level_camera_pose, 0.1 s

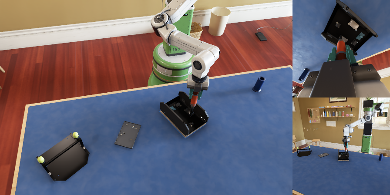R 243 882 780, 1 100 0, -99 1 16, 30. Base. Camera 1819, 0 75 66, 100 0 0
R561720445501600500401501516030 B500500500

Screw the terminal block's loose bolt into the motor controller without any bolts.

R561720445501600500401501516000
